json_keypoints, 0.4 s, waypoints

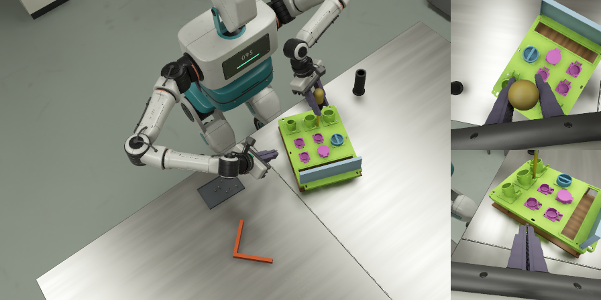R 431 -123 99, -13 73 -67, 99 10 -8, 2. L 425 97 168, 36 11 -93, 28 -96 0, 35. Base. Camera 1211 -631 1663, -49 21 -85, 58 80 -14
{"right": {"points": [445.9, -210.8, 180.0, 419.8, -124.4, 100.1, 441.4, -122.3, 98.3]}, "left": {"points": [381.1, 84.3, 279.1, 432.4, 70.6, 168.0, 417.1, 123.4, 168.1]}, "base": [0.0, 0.0, 0.000]}

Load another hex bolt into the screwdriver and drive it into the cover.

{"right": {"points": [446.2, -210.8, 179.8, 420.8, -124.4, 99.9, 440.9, -122.4, 98.2]}, "left": {"points": [382.2, 83.4, 283.7, 431.7, 76.4, 172.4, 418.6, 118.0, 172.5]}, "base": [0.0, 0.1, 0.000]}
